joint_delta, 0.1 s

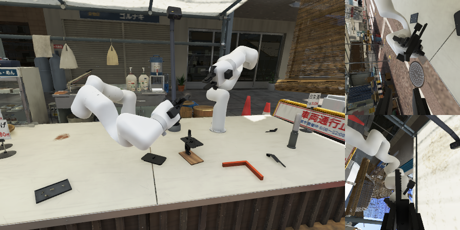R joints 140 -69 -112 92 38 100 130, 463 -82 313, -70 64 32, -14 -57 81, 15. L joints 64 -40 -29 146 38 14 -146, 444 66 404, 45 -78 -44, -30 33 -90, 28. Camera 1206 -245 491, -94 18 -29, 18 98 2

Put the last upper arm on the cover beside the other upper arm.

R532479508496544474505485 L562519465494530452473500
